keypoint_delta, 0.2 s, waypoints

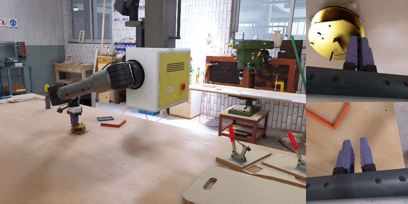R -169 297 1836, 4 100 -7, 83 0 56, 14. L -484 496 1602, 0 100 0, -68 0 74, 5. Base. Camera 557, 0 22 98, 100 -1 0

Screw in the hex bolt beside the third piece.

R500500500 L501499499490500514507500488
